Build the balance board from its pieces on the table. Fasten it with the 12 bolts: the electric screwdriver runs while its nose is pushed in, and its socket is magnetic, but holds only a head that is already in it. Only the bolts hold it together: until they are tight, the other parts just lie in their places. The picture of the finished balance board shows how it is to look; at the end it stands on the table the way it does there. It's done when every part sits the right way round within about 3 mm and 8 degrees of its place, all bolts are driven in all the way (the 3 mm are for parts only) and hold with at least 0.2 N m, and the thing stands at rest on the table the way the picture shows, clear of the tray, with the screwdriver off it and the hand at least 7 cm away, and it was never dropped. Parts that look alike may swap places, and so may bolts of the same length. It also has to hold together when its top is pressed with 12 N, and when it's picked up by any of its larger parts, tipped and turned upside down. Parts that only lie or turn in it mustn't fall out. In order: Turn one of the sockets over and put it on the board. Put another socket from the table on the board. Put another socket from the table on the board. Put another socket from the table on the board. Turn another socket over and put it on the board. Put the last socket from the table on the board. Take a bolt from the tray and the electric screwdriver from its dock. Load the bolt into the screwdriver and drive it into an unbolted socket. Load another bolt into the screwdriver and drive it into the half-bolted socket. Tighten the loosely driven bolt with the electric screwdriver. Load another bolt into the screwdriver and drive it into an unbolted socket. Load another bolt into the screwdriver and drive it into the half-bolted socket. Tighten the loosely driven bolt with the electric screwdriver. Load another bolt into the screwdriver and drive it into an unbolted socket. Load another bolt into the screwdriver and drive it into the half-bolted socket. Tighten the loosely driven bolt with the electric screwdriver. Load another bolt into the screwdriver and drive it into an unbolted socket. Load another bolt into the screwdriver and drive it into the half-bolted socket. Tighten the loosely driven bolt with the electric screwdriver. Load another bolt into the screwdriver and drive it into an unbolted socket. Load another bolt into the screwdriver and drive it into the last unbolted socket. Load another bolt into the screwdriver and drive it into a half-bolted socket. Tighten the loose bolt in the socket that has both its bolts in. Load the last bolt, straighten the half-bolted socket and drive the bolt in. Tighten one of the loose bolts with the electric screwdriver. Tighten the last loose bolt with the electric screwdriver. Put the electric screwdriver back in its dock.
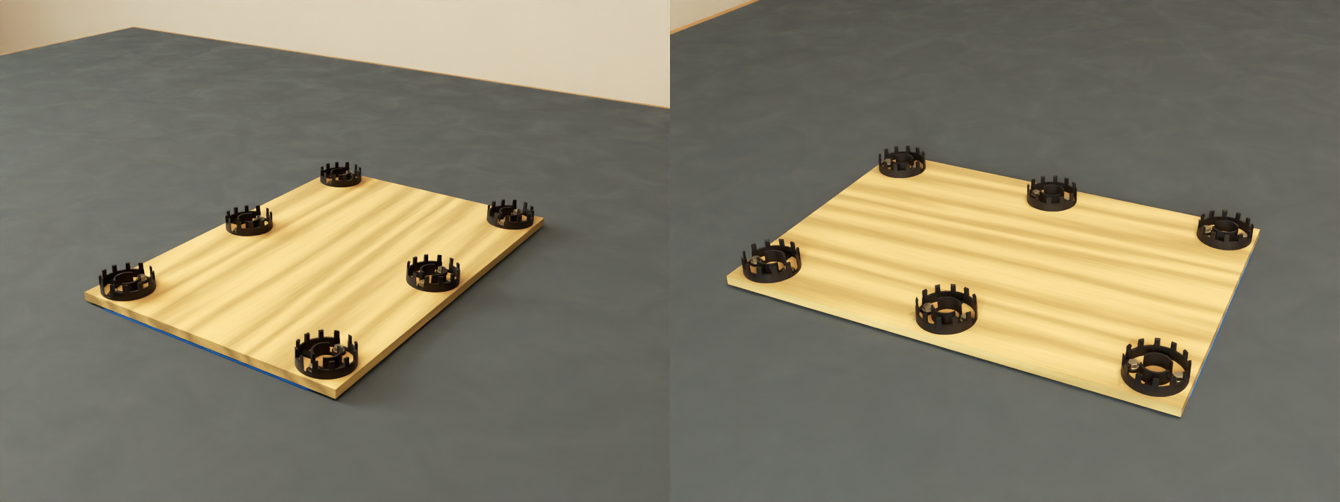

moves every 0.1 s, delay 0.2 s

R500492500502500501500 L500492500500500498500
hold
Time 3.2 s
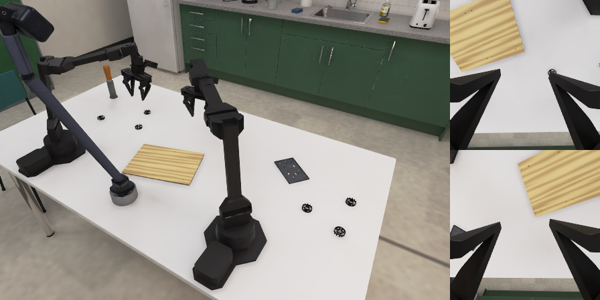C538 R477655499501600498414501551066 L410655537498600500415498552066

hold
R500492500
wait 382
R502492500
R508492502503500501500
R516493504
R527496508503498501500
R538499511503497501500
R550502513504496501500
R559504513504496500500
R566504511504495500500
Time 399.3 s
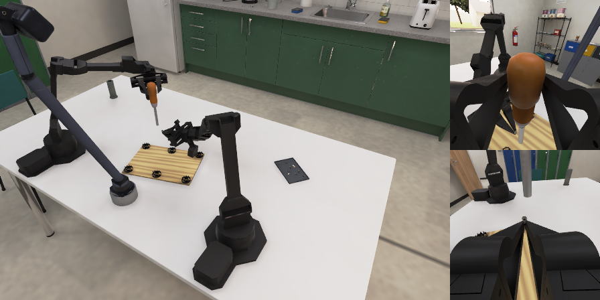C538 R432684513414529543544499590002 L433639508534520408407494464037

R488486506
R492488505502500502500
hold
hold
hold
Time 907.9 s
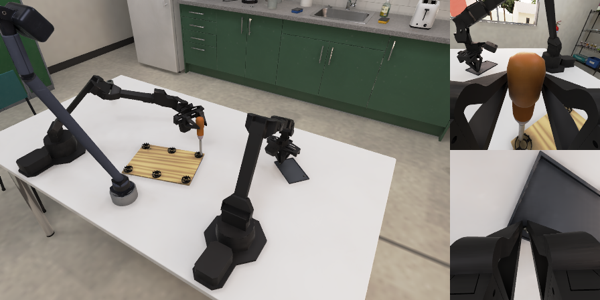C538 R567715499503600502575499434006 L481676503566522428427496432037

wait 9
R505493505
R508493504
R512493504
R515493505
R517493506
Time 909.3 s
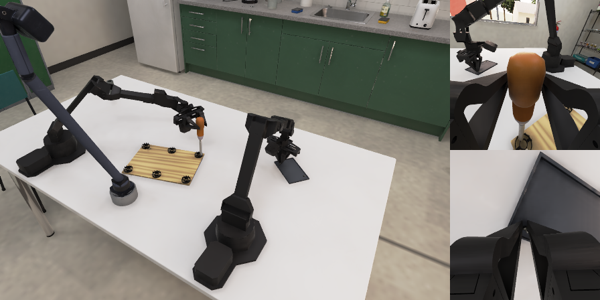C538 R567715499503600502575499434006 L481677503566522428427496432037

R517493506
R514493507
R511493506502500499505
R508493506
hold
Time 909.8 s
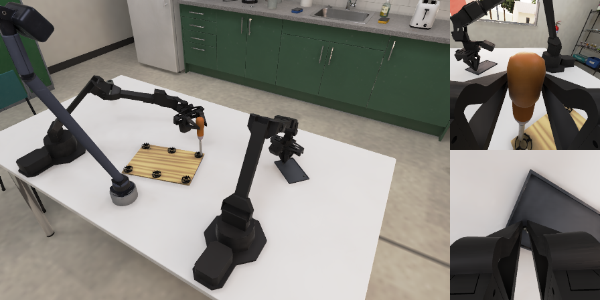C538 R571715500503600502575499434009 L481677503566522428427496432037

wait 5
R505490504
R505483505503500498500
R506477506505501497500
R506472507505504497500
R506470507506508497500
R506472506505514498500
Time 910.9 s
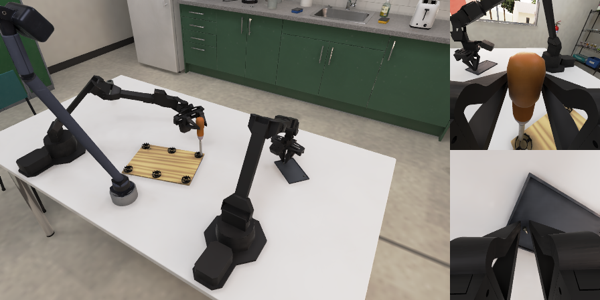C538 R571715500503600501575499434011 L481677503566522428427496432037

R505477504505519498500
R505481503504523499500
R504484502505524499500
R504485502505525499500
R504485502505525499500
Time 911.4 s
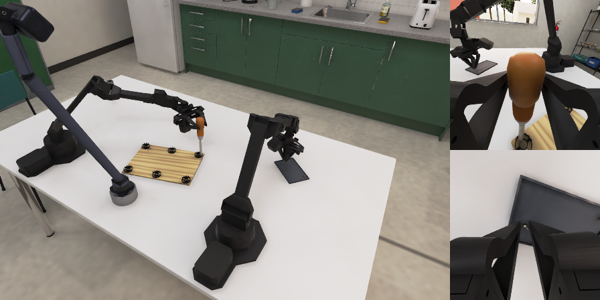C538 R571712500503600502561500421011 L481677503566522428427496432037

R504485501504526499500
R504484501504526499500
R504484502504526499500
R504484502504525499500
R504484502505525499500
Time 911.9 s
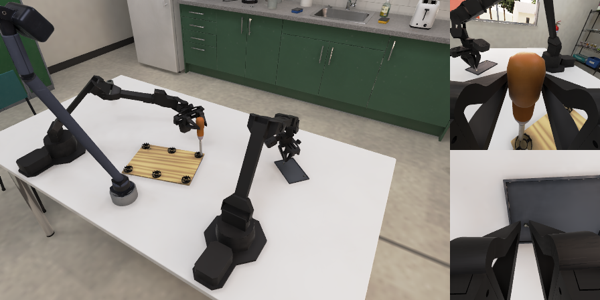C538 R571712500503600502527501404011 L481677503566522428427496432037

R504484502505525499500
R504484501505525499500
R503485501504526499500
R503485501504526499500
R503485501504526499500
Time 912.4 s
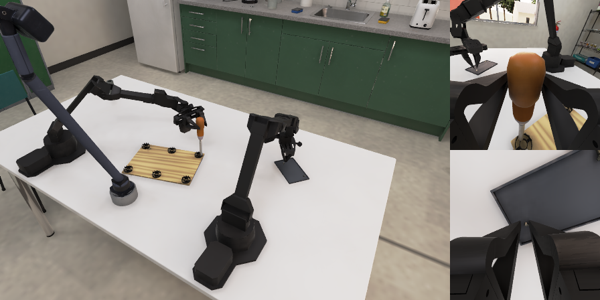C538 R571712500503600502493503400011 L481677503566522428427496432037

R503485501505525499500
R503485501505525499500
R503485502505525499500
R504485503505525499500
R504485503504525499500
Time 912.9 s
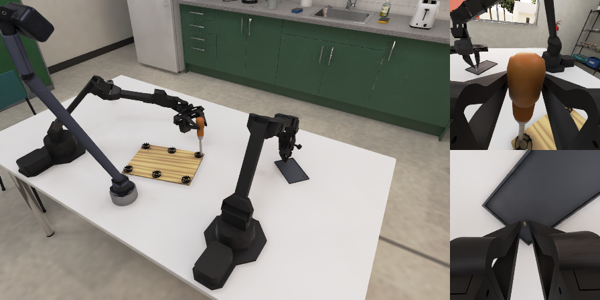C538 R571712499504600502459504409011 L481677503566522428427496432037

R503485503504525499500
R503485503504526499500
R503485503505526499500
R503485503505525499500
R503485503505525499500
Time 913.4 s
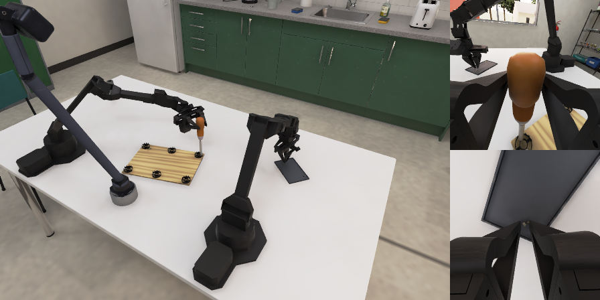C538 R571712499503600502430504429011 L481677503566522428427496432037

R503485502505525499500
R503485503505525499500
R503485503505525499500
R503485503505525499500
R502485503505526499500
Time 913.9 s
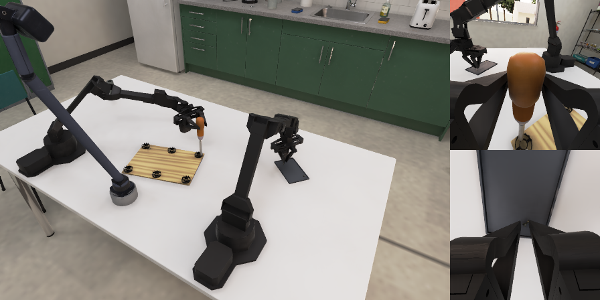C538 R571712499504600502411504454011 L481677503566522428427496432037

R502485502505526499503
R502485502504525499500
R503485502504525499496
R503485503504525499500
R503485503505525499500
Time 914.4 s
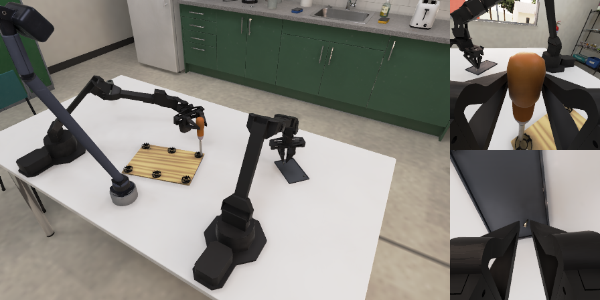C538 R571712499504600503400504491014 L481677503566522428427496432037

R503485503505525499500
R503486503505525499500
R503485503505525499500
R503485502505525500500
R503485502504525500500
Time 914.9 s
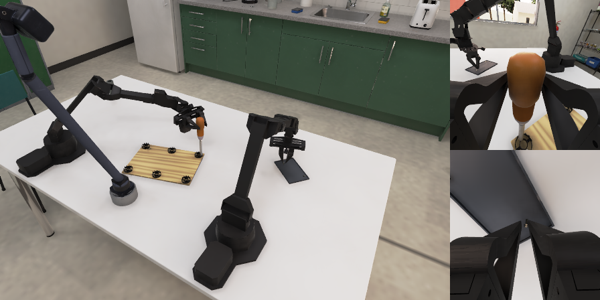C538 R571712499504600503403503526009 L481677503566522428427496432037

R503485502504525499500
R504485502504526499500
R504485502505525499500
R503485502505525499500
R503485502505525499500
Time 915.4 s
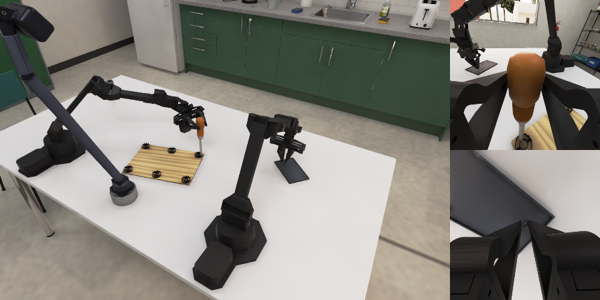C538 R571712498504600502416502554009 L481677503566522428427496432037

R503485502505526499500
R503485502504526499500
R503485502504525499500
R503485502504525499500
R503485503505525499500
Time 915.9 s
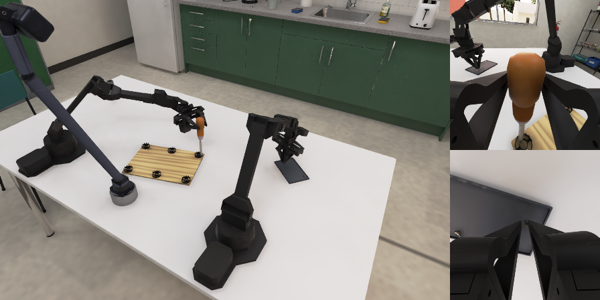C538 R570712498504600503443500582009 L481677503566522428427496432037

R503485502505525499500
R503485502505525499500
R503485502504525500500
R503486502504525500500
R504486502504525500500
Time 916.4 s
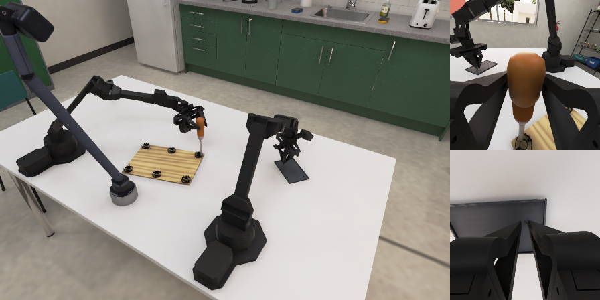C538 R570712498504600503471498596009 L481677503566522428427496432037

R504486503505526499500
R504486503505526499500
R504486503505526499500
R504485502504525499500
R503485502504525499500
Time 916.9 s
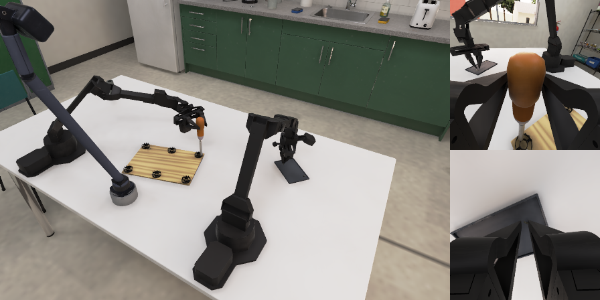C538 R570712498504600503505497600009 L481677503566522428427496432037

R503485502504523499500
R503485502504517499500
hold
hold
hold
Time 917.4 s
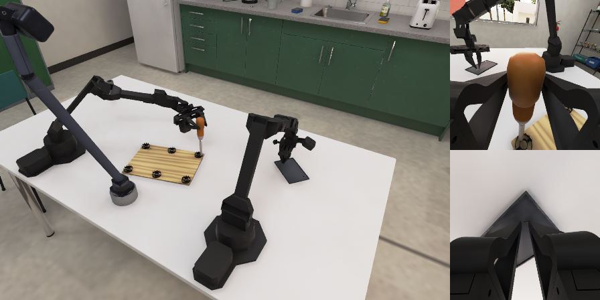C538 R570712498504600503538496592009 L481677503566522428427496432037

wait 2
R503486502503502498500
R503486502504509499500
R503486501504516499500
R503486502504522499500
R504486502504525499500
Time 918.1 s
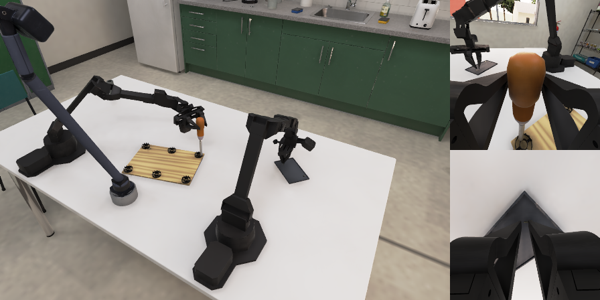C538 R570712498504600503543496590009 L481677503566522428427496432037

R504486502504525499500
R504486502504525499500
R503486502505525499500
R503486501505525499500
R503486501505525499500
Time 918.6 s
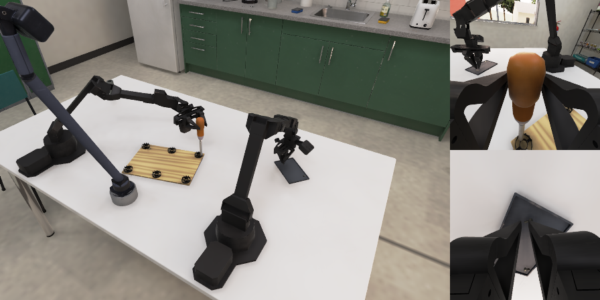C538 R570712497504600503568496573009 L481677503566522428427496432037

R504486502504525500500
R504486502504526500500
R504486502504526500500
R505486503505526499500
R505486503505525499500
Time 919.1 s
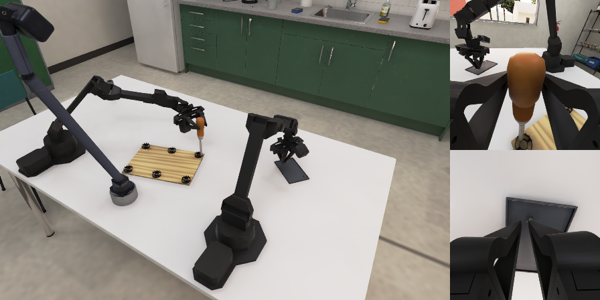C538 R570713497503600503590496543009 L481677503566522428427496432037

R505486503505525499500 L502479499
R504485502504526499500 L503480499
R504485502504526499500 L503478499
R503485502504525499500 L503476499
R503485502504524499500 L503473500
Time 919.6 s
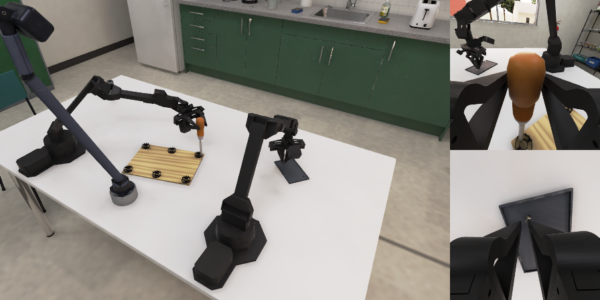C538 R570713497503600503600496509009 L481677503566522428427496432037

R503485502504523499500 L503472500
R503486502504519499500 L502472500
R503486502504514499500 L502472500
R503486502504509499500 L502473500
hold
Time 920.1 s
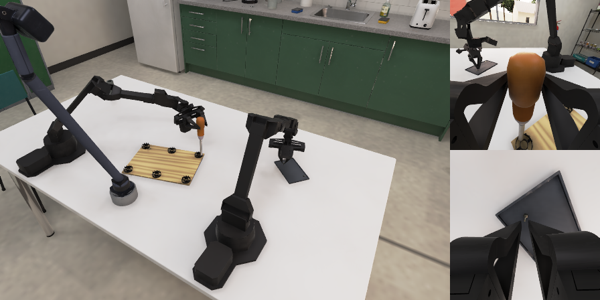C538 R570713497503600503598497480009 L481676503566522428427496432037

hold
hold
hold
R504485502
hold
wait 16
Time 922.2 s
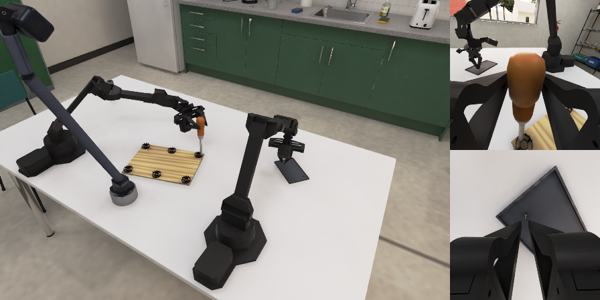C538 R569712497503600503596498473009 L481676503566522428427496432037

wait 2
R504487503 L502474500
R504496502 L503476500
R504505501 L503478500
R503507501 L502479500
R503506500 L501480500
R503503501 L500479501
R503500501
R503499501 L499480502
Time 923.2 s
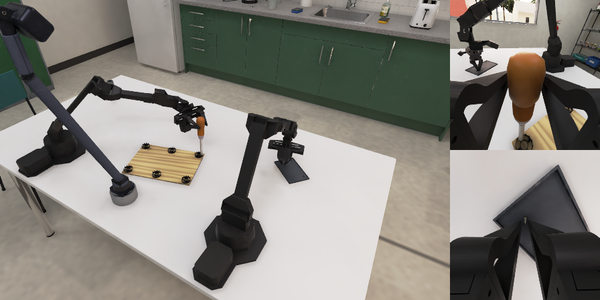C538 R570715497504600505596497473009 L482676503566522428427496432037

hold
L499479502
hold
hold
hold
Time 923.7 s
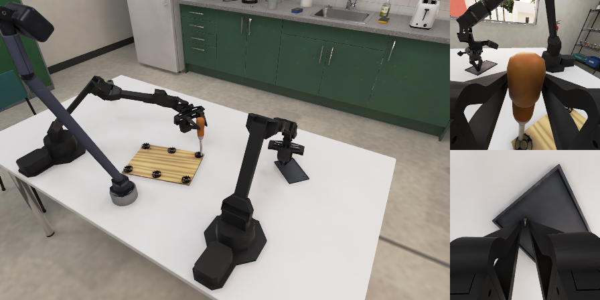C538 R570716497504600505596497473009 L481677503566522428427496432037

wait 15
R503499501501501499491
R503498500
hold
hold
hold
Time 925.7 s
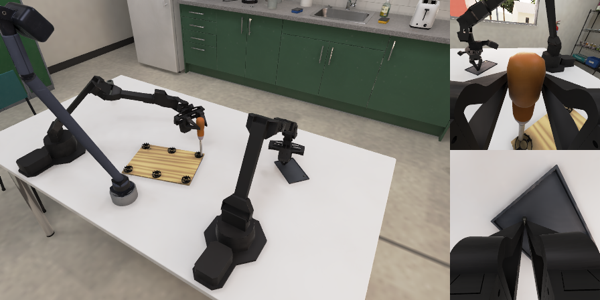C538 R570716497505600505596497473002 L481677503566522428427496432037

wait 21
R502493502501501499500 L500480502500500496500
R504483505503501498500 L501487502500500497500
R504473507504500498500 L501494503501500498500
R502465509505499498500 L500501503501500499500
R496458510506496498500 L500506503501500500500
R487457509506493499500 L499510503501500501500
R475461510506490500500 L499511502
R462466514507486502500 L499511502502500501500
